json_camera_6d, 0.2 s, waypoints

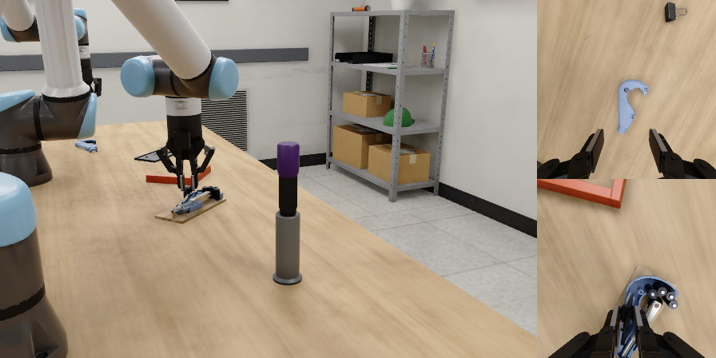R -183 2 1196, 1 96 29, 100 -1 0, 18. L -600 -238 1715, 0 96 29, 71 -20 68, 59. Camera 1163, 0 -96 -29
{"right": {"position": [-0.183, 0.002, 1.196], "rotation": [0.000, -0.288, 0.957, 1.000, -0.013, -0.004], "gripper": 0.018}, "left": {"position": [-0.600, -0.238, 1.715], "rotation": [-0.706, -0.199, 0.680, 0.709, -0.204, 0.675], "gripper": 0.059}}

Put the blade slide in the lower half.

{"right": {"position": [-0.184, 0.004, 1.196], "rotation": [0.001, -0.289, 0.957, 1.000, -0.013, -0.005], "gripper": 0.010}, "left": {"position": [-0.600, -0.238, 1.715], "rotation": [-0.706, -0.199, 0.680, 0.709, -0.204, 0.675], "gripper": 0.059}}
